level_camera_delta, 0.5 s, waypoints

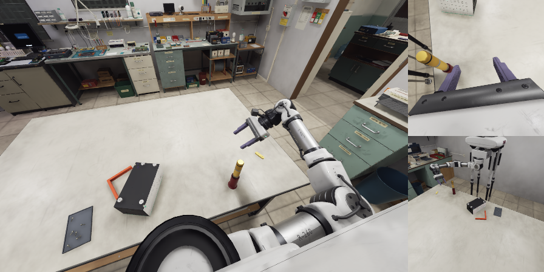R 169 489 442, -69 72 -8, -25 -14 96, 75. Base. Head -17 47. Camera 712, 0 73 69, 100 0 0

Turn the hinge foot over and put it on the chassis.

R633596547517473444500 E501500
